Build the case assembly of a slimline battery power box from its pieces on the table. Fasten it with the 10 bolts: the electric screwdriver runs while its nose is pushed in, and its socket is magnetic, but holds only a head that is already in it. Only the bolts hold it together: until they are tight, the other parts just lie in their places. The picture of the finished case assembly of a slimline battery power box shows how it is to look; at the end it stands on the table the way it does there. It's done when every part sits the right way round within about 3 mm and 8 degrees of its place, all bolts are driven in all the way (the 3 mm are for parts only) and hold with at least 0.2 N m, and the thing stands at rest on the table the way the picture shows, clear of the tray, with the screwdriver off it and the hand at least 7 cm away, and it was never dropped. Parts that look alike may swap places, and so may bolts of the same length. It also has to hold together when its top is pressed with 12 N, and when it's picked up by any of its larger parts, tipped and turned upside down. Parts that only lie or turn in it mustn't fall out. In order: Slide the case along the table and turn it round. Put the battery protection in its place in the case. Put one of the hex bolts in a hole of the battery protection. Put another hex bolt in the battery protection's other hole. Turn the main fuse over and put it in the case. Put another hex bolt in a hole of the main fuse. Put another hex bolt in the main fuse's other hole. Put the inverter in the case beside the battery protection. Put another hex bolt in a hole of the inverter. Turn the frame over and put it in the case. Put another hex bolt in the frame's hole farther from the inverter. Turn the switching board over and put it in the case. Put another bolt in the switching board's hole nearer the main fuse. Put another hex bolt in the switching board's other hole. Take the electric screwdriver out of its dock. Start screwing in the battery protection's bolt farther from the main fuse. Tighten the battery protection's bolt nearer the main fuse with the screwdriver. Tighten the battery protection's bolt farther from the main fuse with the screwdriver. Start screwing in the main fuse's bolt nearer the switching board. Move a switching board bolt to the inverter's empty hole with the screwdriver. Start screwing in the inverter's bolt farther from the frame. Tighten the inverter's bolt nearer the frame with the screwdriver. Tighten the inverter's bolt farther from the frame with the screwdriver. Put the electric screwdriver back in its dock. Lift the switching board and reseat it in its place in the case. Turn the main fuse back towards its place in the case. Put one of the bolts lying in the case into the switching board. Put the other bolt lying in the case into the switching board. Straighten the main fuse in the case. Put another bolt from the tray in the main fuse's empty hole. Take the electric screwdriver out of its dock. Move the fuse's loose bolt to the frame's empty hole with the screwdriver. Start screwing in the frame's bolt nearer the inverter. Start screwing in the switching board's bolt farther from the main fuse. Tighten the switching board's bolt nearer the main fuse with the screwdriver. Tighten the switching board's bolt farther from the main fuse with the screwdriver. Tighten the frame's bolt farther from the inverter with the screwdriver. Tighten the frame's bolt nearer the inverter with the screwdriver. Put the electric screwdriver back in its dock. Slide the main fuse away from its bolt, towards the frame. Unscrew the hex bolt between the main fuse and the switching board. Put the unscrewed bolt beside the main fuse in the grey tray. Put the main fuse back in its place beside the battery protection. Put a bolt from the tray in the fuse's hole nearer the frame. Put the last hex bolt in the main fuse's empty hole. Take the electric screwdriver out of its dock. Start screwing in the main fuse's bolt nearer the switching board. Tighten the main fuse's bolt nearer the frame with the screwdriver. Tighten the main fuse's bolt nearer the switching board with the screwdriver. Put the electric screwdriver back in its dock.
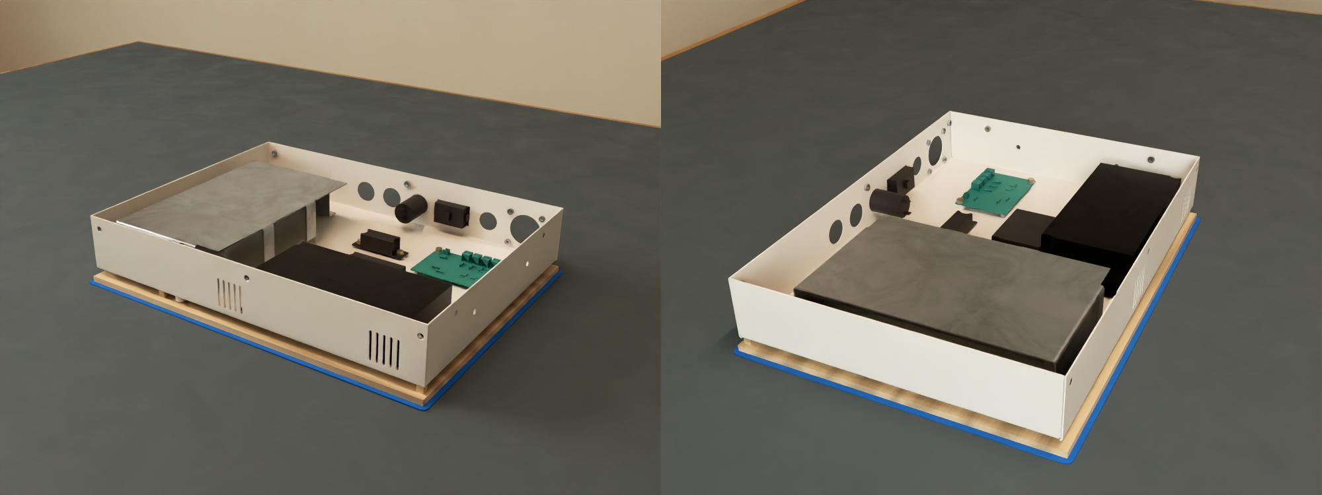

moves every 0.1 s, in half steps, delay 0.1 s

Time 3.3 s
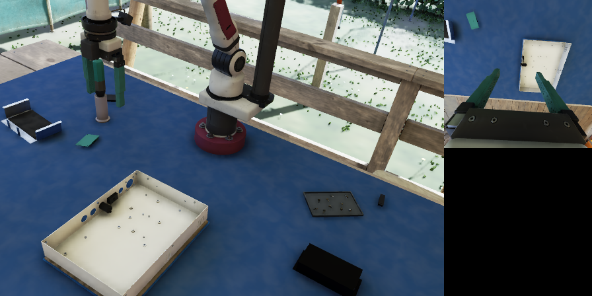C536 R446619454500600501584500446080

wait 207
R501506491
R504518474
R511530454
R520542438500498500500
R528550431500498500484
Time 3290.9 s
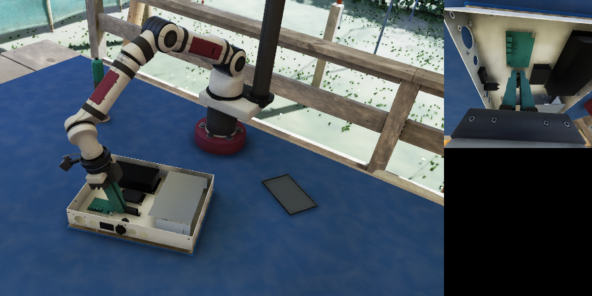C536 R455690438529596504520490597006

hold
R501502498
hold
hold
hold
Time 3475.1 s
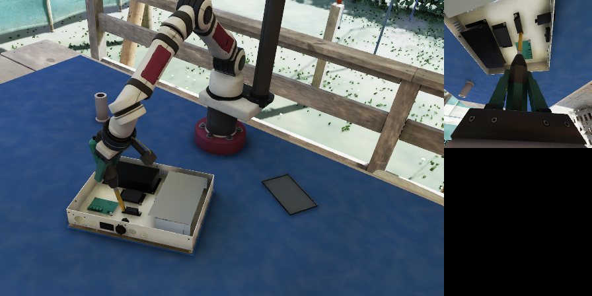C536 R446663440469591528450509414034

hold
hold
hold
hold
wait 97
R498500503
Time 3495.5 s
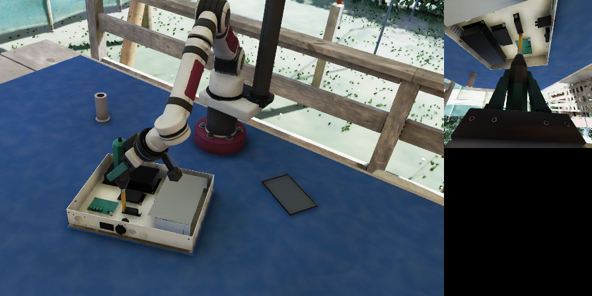C536 R453661439446578532449500414034

hold
hold
hold
hold
hold
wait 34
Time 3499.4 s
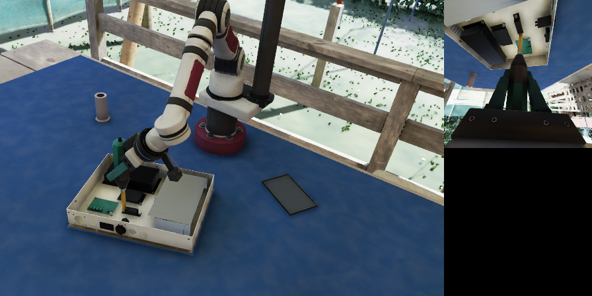C536 R453661439446578532449500414034

hold
hold
hold
hold
hold
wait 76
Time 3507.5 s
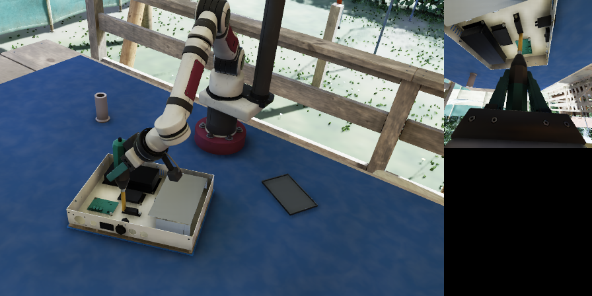C536 R453661439446578532449500414034

hold
hold
hold
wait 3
R500500503
hold
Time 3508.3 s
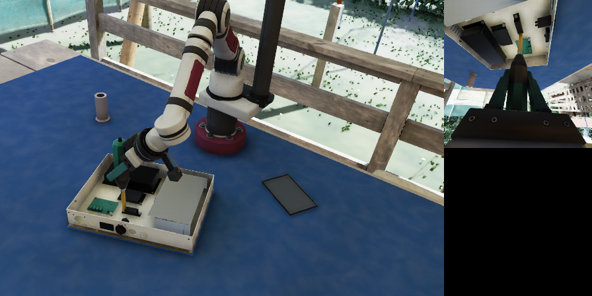C536 R453661439446578532449500414034

hold
hold
hold
hold
hold
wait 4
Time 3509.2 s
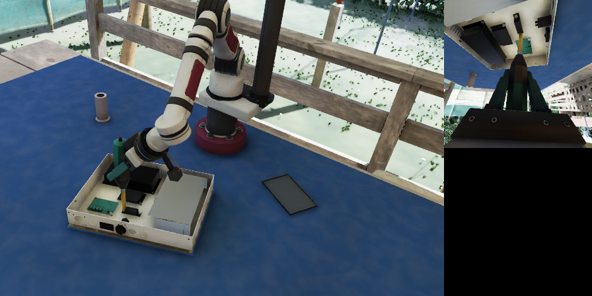C536 R453661439445578532449499414034

hold
hold
hold
hold
hold
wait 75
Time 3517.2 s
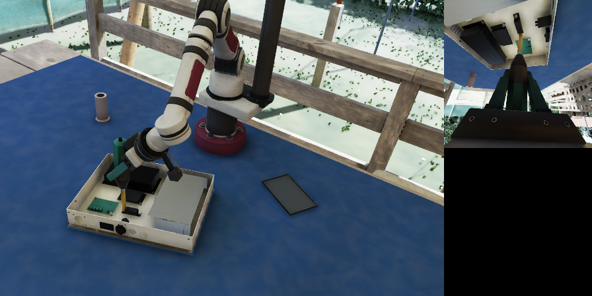C536 R453661439445578532449499414034

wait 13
R500500503
hold
hold
hold
hold
hold
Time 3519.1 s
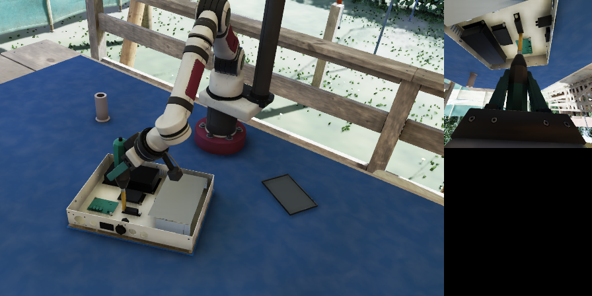C536 R453661439445578532449499414034

hold
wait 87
R502500501
hold
R500498500
R498496499
